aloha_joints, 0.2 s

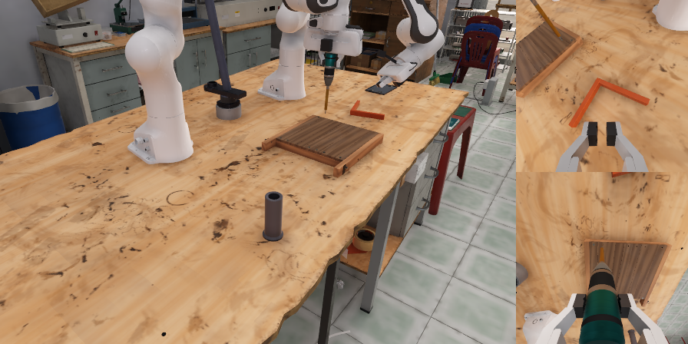R joints 30 12 30 120 -8 50 -26, 357 127 238, 0 0 -100, 100 0 0, 35. L joints -18 23 -1 127 27 79 -1, 452 402 112, -48 -63 -61, -65 72 -23, 10. Camera 935 -1072 560, -51 70 -50, 80 59 0
[-0.311, 0.394, -0.013, 2.216, 0.472, 1.373, -0.011, 0.12, 0.515, 0.204, 0.524, 2.096, -0.135, 0.878, -0.453, 0.44]

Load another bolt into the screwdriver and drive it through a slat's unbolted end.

[-0.321, 0.342, -0.059, 2.268, 0.332, 1.262, -0.111, 0.12, 0.518, 0.216, 0.521, 2.103, -0.145, 0.858, -0.448, 0.00]
